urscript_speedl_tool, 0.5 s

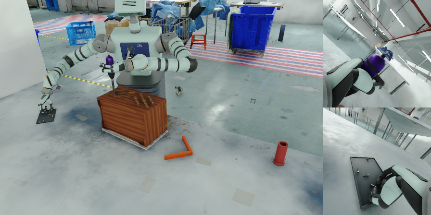R -725 748 1316, 28 94 -20, -58 0 -81, 5, tips 14 27 90, 15 52 91, 6 36 61. L -304 389 1115, -99 -6 12, 12 -3 99, 0, tips 11 -37 96, 17 -26 97, 5 -37 68. Base. Camera 750, -2 49 87, 100 4 0

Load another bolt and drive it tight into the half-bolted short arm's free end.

speedl(in_tool([0.000, -0.001, -0.017, 0.00, 0.00, 0.00]), a=5) # right
rq_move(237) # right
set_thumb([0.000, 0.000, 0.000]) # right
set_index([0.000, 0.000, 0.000]) # right
set_middle([0.000, 0.000, 0.000]) # right
speedl(in_tool([0.000, 0.000, 0.000, 0.00, 0.00, 0.00]), a=5) # left
rq_move(255) # left
set_thumb([0.000, 0.000, 0.000]) # left
set_index([0.001, 0.004, -0.003]) # left
set_middle([0.000, 0.000, 0.000]) # left
set_base([0.000, 0.000, 0.000])
